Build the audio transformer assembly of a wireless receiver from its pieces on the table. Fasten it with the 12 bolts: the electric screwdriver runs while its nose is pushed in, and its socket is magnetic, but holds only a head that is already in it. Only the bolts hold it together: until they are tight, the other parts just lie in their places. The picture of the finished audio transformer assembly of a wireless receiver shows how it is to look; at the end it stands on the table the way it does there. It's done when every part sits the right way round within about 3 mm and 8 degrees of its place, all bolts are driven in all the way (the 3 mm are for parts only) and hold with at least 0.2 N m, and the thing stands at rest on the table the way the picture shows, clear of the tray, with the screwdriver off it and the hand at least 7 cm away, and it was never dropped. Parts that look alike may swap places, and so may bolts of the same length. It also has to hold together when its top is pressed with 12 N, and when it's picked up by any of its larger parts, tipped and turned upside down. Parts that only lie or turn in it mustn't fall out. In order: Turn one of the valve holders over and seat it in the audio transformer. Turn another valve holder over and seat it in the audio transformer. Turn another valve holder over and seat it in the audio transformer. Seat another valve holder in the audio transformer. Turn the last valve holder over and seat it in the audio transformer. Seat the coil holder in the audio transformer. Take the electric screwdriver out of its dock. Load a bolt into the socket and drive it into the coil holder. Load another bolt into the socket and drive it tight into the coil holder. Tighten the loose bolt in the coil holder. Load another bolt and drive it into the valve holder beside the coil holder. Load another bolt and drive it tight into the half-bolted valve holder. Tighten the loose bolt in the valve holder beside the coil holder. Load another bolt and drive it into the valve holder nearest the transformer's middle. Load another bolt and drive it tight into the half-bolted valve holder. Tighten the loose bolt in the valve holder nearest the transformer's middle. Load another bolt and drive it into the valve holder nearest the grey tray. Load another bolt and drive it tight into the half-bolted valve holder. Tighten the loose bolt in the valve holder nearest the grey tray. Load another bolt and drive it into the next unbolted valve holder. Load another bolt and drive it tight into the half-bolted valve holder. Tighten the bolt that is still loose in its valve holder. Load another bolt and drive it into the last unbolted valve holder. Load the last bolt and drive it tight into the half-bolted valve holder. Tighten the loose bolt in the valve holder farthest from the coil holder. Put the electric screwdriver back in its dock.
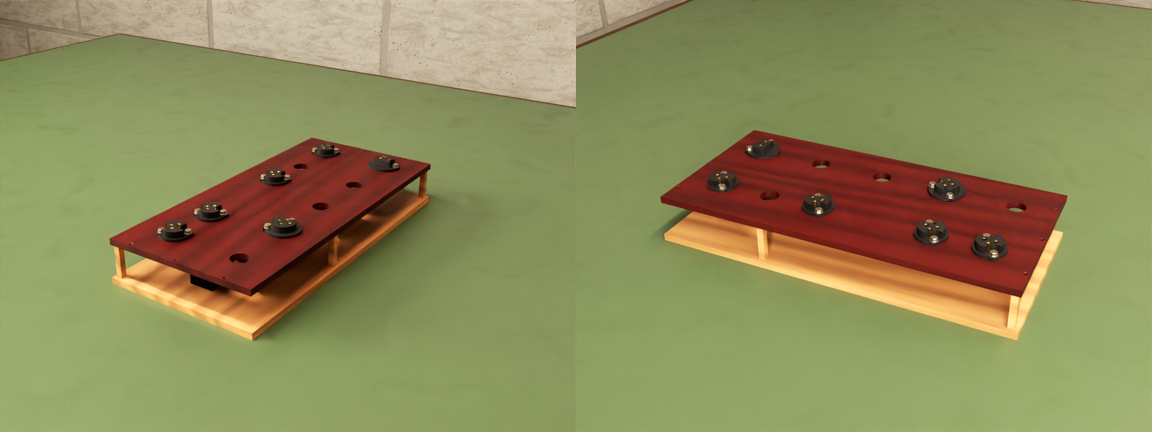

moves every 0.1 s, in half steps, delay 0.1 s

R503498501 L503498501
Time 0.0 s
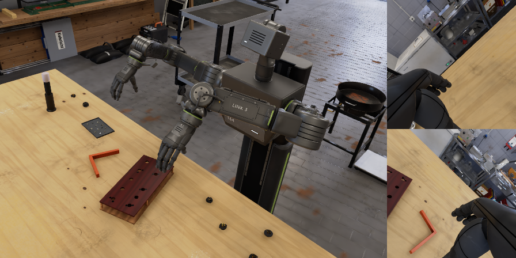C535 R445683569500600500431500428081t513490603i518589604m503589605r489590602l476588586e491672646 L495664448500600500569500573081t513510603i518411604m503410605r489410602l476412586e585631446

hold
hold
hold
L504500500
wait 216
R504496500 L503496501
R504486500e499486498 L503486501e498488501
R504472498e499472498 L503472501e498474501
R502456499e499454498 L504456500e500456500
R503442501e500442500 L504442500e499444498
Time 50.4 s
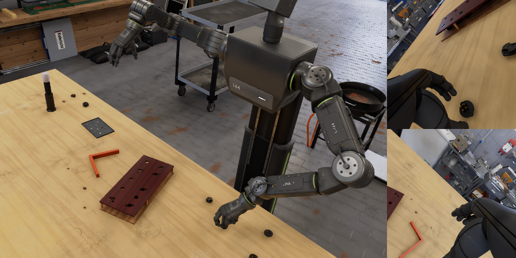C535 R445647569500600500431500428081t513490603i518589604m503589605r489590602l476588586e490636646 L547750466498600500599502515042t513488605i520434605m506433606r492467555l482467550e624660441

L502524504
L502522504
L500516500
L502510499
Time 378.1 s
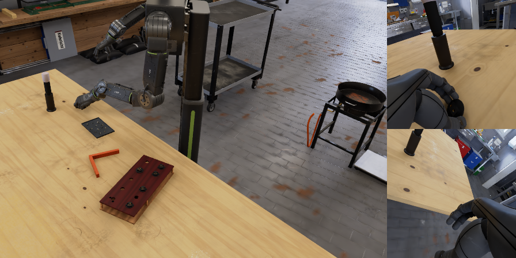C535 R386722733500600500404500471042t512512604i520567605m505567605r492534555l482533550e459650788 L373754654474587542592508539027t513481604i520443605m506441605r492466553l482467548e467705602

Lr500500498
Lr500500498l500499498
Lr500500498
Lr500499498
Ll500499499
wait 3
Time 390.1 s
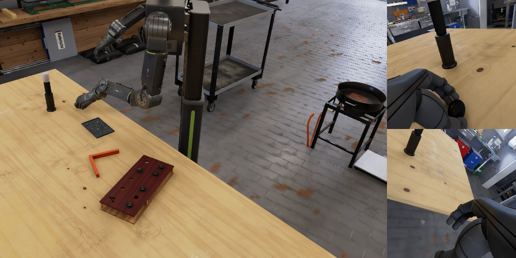C535 R386722733500600500404500471042t512512604i520567605m505567605r492534555l482533550e459650788 L373754655471587540589508546028t513483605i520443606m505442605r492466556l482467550e465705601

Lr500500497
L502500499i499503500
Li500504499m500504499r500500498l500500498
Lr500500498
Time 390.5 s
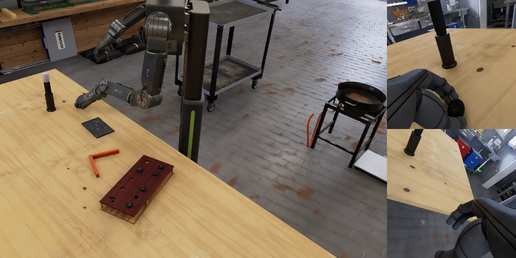C535 R386722733500600500404500471042t512512604i520567605m505567605r492534555l482533550e459650788 L373754655471587540589508546027t513481604i520443605m505442605r492466553l482467548e465705601

Lr499500498l501500498
Lr499500498l500499498
Lr500499498
hold
Lr500499499
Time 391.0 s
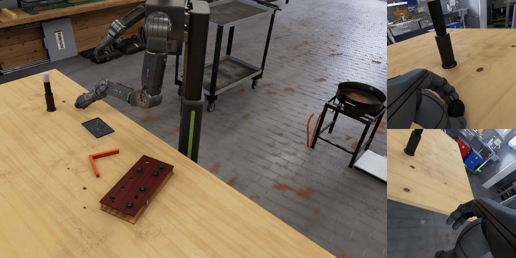C535 R386722733500600500404500471042t512512604i520567605m505567605r492534555l482533550e459650788 L373754655471587540589508546027t513482604i520443605m506442605r491466551l482467546e465705601

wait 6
Lt501493499
hold
hold
hold
Lt500494499
L502498499t500495499m500503499
L504494498i499502500r500500501
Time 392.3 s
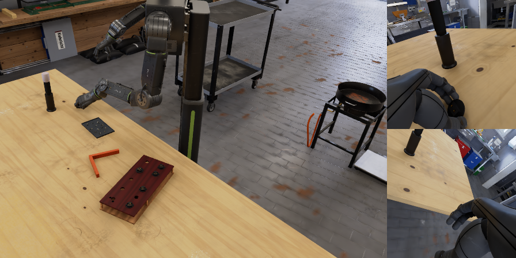C535 R386722733500600500404500471042t512512604i520567605m505567605r492534555l482533550e459650788 L373754655471587540589508546027t514482604i520443605m506442605r492465550l482466545e465705601

L504488498l500500501
L503484496t501495500m500502500
L503478496t501496500r500500501
L501472497
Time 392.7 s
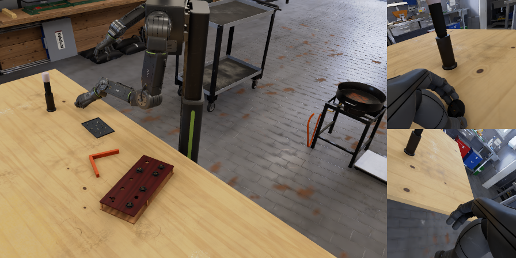C535 R386722733500600500404500471042t512512604i520567605m505567605r492534555l482533550e459650788 L374753655471587540589508546027t513482604i520443606m506442605r492465550l482466546e465705600

L502472499t500496499l501500501
L500474500r500501501
hold
hold
